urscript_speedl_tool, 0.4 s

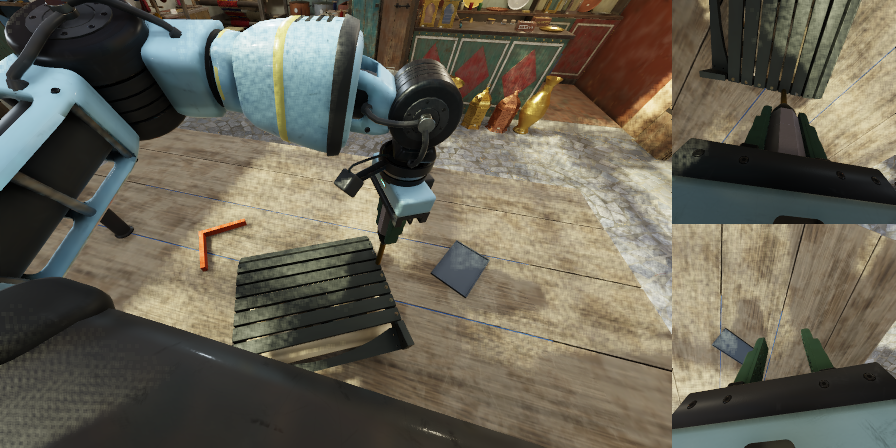R 507 282 115, 0 100 -1, 22 -1 -98, 46. L 91 310 251, 0 100 0, -21 0 98, 34. Base. Head 15 50. Camera 539, 0 77 64, 100 0 0

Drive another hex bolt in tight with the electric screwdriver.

speedl(in_tool([0.000, 0.000, 0.000, 0.00, 0.00, 0.00]), a=5) # right
rq_move(148) # right
speedl(in_tool([0.000, 0.000, 0.000, 0.00, 0.00, 0.00]), a=5) # left
rq_move(254) # left
set_base([0.000, 0.000, 0.000])
set_head([0.00, 0.00])
